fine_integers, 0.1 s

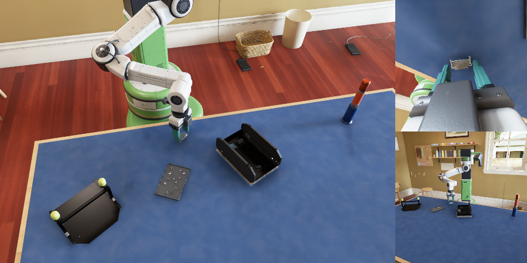R 682 -178 791, 0 0 -100, 45 -89 0, 55. Base. Camera 1489 -558 1819, -57 33 -75, 49 87 0
68166,-17790,79087,-30508,-7313,49,5475,0,0,0

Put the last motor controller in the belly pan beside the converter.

68102,-17773,77950,-30522,-7315,46,5475,0,0,0
